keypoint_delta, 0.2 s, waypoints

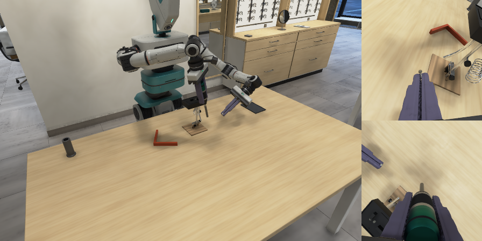R 95 503 1007, 20 97 12, -44 19 -88, 34. L 229 676 1154, -73 58 -37, -67 -48 57, 2. Base. Camera 784, -2 53 85, 100 3 0

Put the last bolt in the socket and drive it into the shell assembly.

R500498501495503491504499508 L450505430484455484473441480 B500500500
